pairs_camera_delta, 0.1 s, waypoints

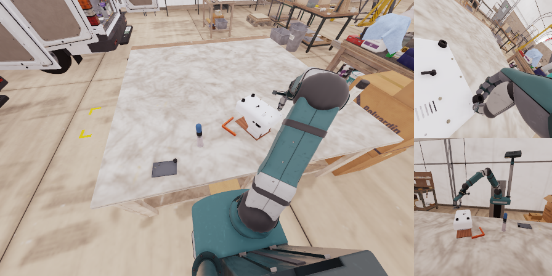R 448 -188 840, 0 60 80, 48 -70 53, 18, tips 14 28 124, 24 62 125, 6 61 125. Base. Camera 800, 0 -59 -80

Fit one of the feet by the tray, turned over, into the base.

position x=+0 y=-1 z=+0 rotation rx=+0.1 ry=-0.1 rz=+0.0 grip=-15 thumb thumb_x=+1 thumb_y=+5 thumb_z=-1 index index_x=+0 index_y=-3 index_z=-1 middle middle_x=+0 middle_y=-3 middle_z=-1 | base forward=+0 left=+0 turn_left=-0.1
